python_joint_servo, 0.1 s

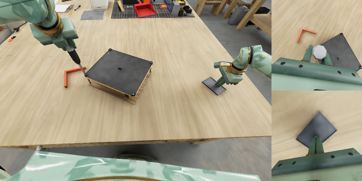R joints 78 48 -78 56 -127 92 -111, 583 -447 775, 0 0 -100, 100 2 0, 2. L joints 112 60 -91 119 106 -114 124, 529 314 1019, 44 25 -86, 48 -88 0, 28. Torso joints 257. Base. Camera 169 6 1279, 55 5 -84, 9 -100 0
right.servo_j([1.367, 0.842, -1.365, 0.985, -2.216, 1.610, -1.932])
right.gripper.move(0.002)
left.servo_j([1.962, 1.044, -1.595, 2.080, 1.856, -1.989, 2.163])
left.gripper.move(0.028)
torso.move(0.257)
base.move(0.000, 0.000, 0.000)

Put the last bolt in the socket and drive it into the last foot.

right.servo_j([1.369, 0.838, -1.366, 0.981, -2.217, 1.612, -1.933])
right.gripper.move(0.000)
left.servo_j([1.945, 1.047, -1.597, 2.077, 1.839, -1.971, 2.153])
left.gripper.move(0.000)
